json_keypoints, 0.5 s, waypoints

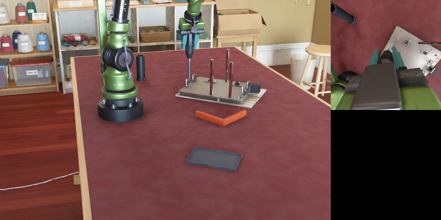R 319 199 195, 0 39 -92, 100 -1 0, 37. Camera -162 -1522 617, 20 91 -37, 98 -22 -1
{"arm": {"points": [318.3, 152.1, 305.8, 290.4, 199.0, 195.3, 347.1, 198.4, 195.2]}}

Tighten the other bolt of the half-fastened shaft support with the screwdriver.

{"arm": {"points": [317.5, 151.7, 300.0, 297.7, 198.5, 189.4, 338.2, 198.0, 189.4]}}
